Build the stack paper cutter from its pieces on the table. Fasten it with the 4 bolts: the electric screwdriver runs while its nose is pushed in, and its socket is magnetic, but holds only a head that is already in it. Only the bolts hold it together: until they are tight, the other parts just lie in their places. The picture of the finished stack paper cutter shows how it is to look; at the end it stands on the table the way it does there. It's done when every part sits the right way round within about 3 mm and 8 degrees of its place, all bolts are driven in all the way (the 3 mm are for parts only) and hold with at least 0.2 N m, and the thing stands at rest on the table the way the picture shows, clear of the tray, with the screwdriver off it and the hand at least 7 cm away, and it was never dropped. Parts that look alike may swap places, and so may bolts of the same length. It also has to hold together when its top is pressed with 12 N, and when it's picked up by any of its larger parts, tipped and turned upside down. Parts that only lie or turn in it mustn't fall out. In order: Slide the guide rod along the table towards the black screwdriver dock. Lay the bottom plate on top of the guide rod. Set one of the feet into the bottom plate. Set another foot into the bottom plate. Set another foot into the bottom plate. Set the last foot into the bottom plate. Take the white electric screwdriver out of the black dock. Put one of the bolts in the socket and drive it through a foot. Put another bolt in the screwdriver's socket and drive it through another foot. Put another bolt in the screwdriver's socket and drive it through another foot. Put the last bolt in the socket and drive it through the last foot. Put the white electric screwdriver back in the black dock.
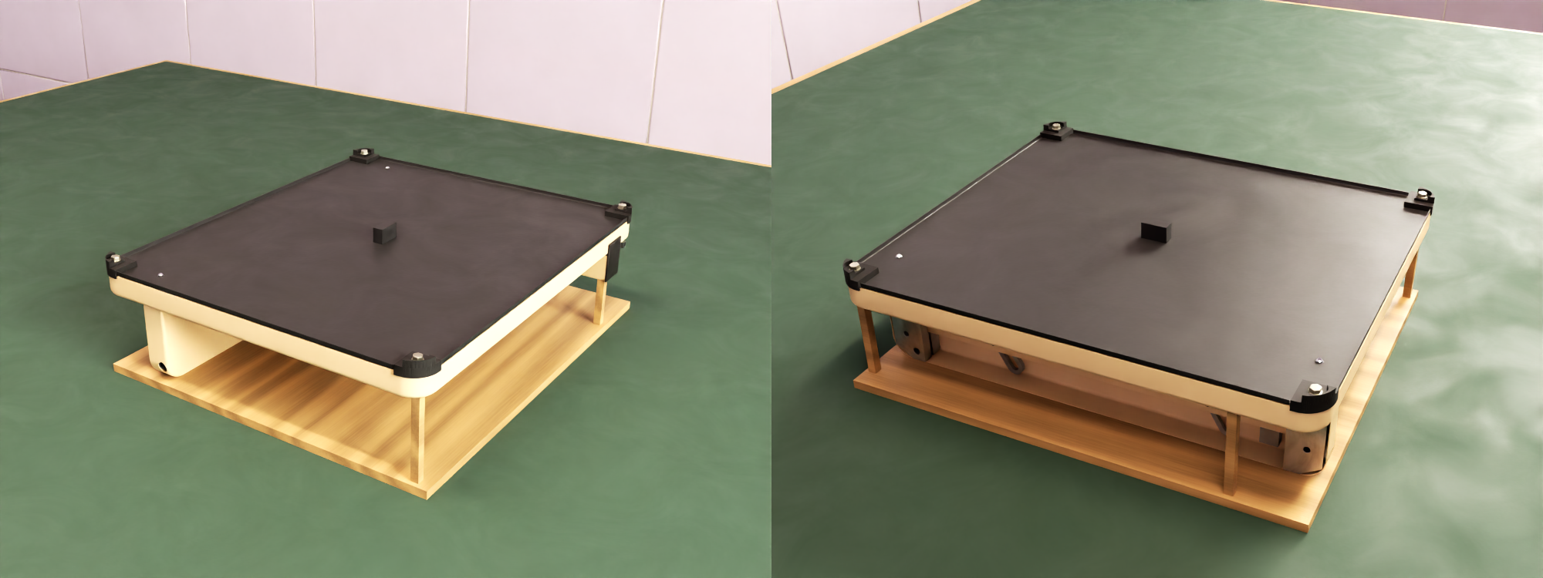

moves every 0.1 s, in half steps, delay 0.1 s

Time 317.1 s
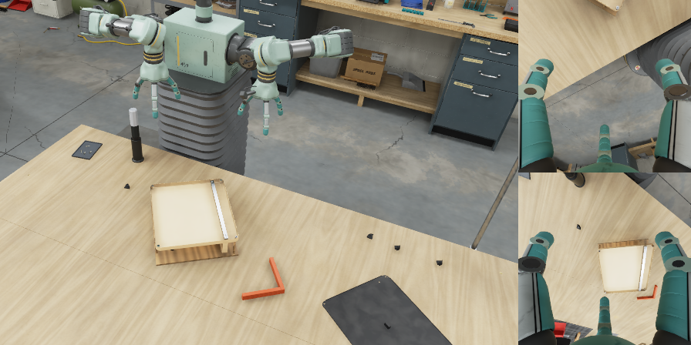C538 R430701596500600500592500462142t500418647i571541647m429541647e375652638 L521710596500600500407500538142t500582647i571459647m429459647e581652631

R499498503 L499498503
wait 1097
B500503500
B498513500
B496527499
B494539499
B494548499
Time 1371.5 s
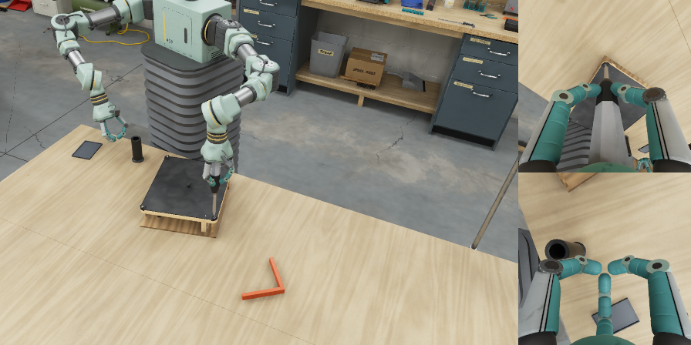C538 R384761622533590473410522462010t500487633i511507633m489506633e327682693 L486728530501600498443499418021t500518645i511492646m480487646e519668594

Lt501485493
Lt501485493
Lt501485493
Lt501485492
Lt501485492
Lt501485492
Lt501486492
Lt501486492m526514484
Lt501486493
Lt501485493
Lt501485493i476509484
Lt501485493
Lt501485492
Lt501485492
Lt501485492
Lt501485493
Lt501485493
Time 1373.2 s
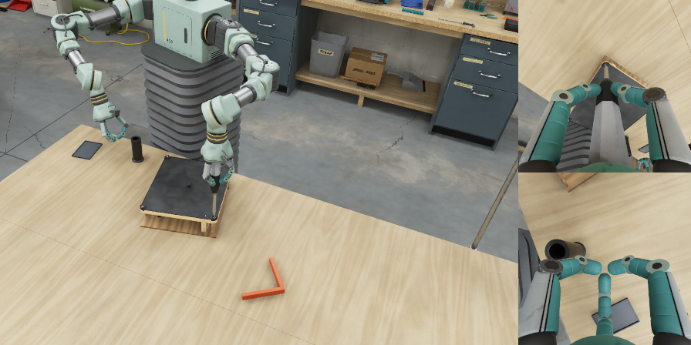C538 R384761622533590473410522462010t500487633i511507633m489506633e327682693 L486728530501600498443499418021t500518645i511492646m479487646e519668594

Lt501485493
Lt501485492
Lt501485492
Lt501485492
Lt501485492
Lt501485492
Lt501486492
Lt501486492
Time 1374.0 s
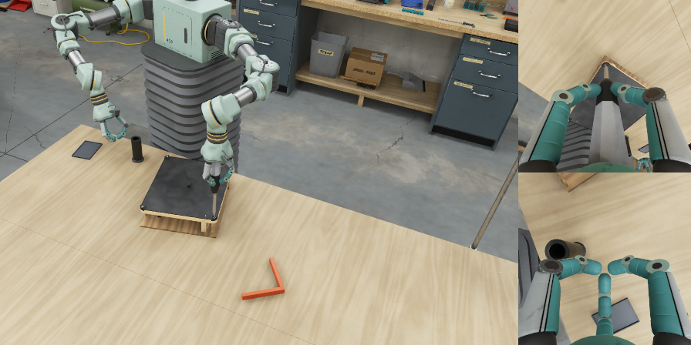C538 R384761622533590473410522462010t500487633i511507633m489506633e327682693 L486728530501600498443499418021t500518645i511492646m479487646e519668594

Lt501486493
Lt501485493
Lt501485493
Lt501485493
Lt501485493
Lt501485493
Lt501485493
Lt501485493
Lt501485493
Lt501485493i476509485
Lt501485493
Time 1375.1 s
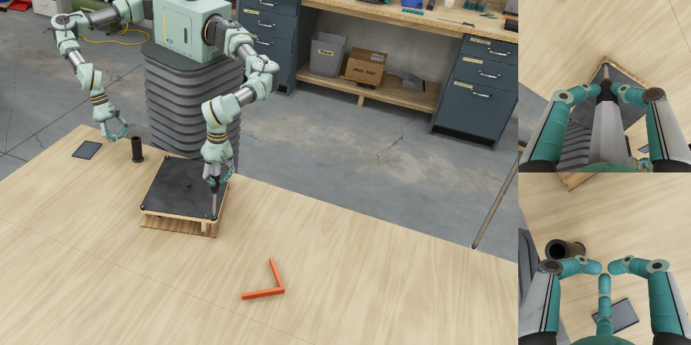C538 R384761622533590473410522461010t500487633i511507633m489506633e327682693 L486728530501600498443499418021t500518645i511492646m479487646e519668594

Lt501485493
Lt501485492
Lt501485492
Lt501485492
Lt501485493
Lt501485493
Lt501485493
Lt501485492
Lt501485492
Lt501485492
Lt501485493
Lt501485493
Lt501485493
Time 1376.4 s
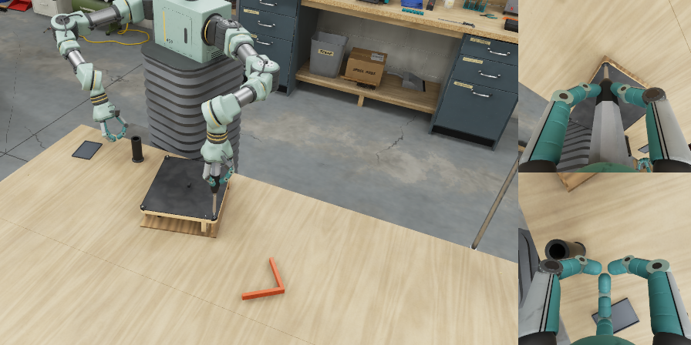C538 R384761622533590473410522461010t500487633i511507633m489506633e327682693 L486728530501600498443499418021t500518645i511492646m479487646e519668594

Lt501485492
Lt501485492
Lt501485492
Lt501485492
Lt501485493
Lt501485493
Lt501485492
Lt501485492
Lt501485492
Lt501485492
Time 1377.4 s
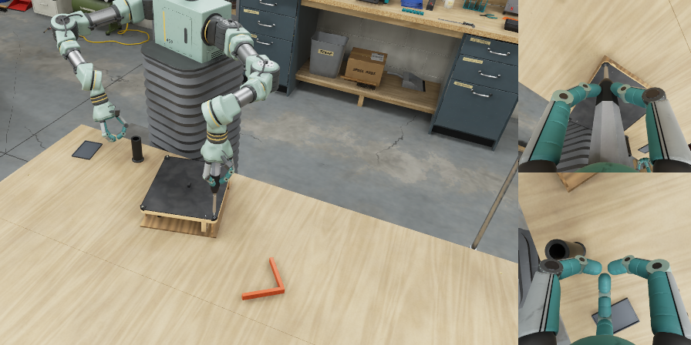C538 R384761622533590473410522462010t500487633i511507633m489506633e327682693 L486728530501600498443499418021t500518645i511492646m479487646e519668594

Lt501485492
Lt501485492
Lt501485492
Lt501485492
Lt501485492
Lt501485492
Lt501485492
Lt501485492
Lt501485492
Lt501485492
Lt501485492
Lt501485492
Lt501485492
Lt501485492
Lt501485492
Lt501485492
Lt501485492
Lt501485492
Lt501485492
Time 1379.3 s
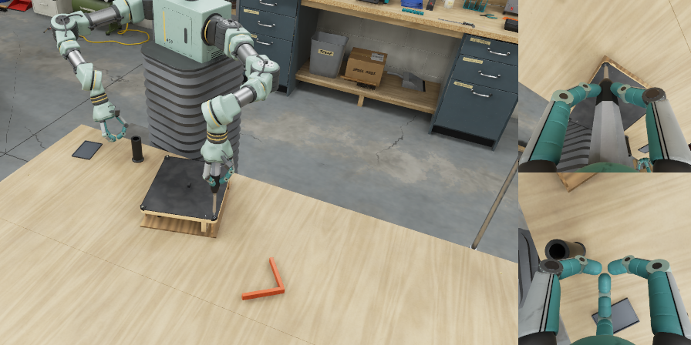C538 R384761622533590473410522462010t500487633i511507633m489506633e327682693 L486728530501600498443499418021t500518645i511492646m479487646e519668594

Lt501485492
Lt501485492
Lt501485492
Lt501485492
Lt501485492
Lt501485492
Lt501485492
Lt501485492
Lt501485492
Lt501485492
Lt501485492
Lt501485492
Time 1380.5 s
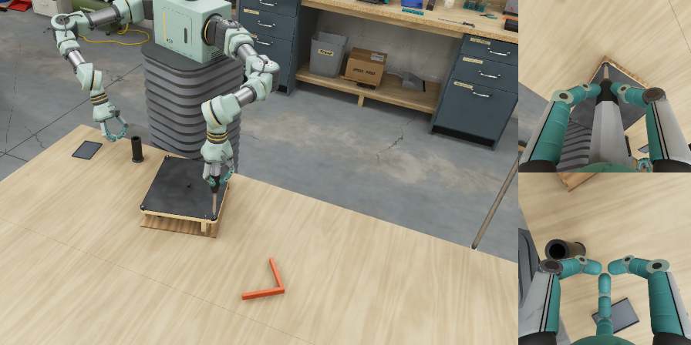C538 R384761622533590473410522462010t500487633i511507633m489506633e327682693 L486728530501600498443499418021t500518645i511492646m479487646e519668594

Lt501485492
Lt501485492
Lt501485492
Lt501485492
Lt501485492
Lt501485492
Lt501485492
Lt501485492
Lt501485492i476508485
Lt501485492
Lt501485492
Lt501485493
Lt501485493
Lt501485493
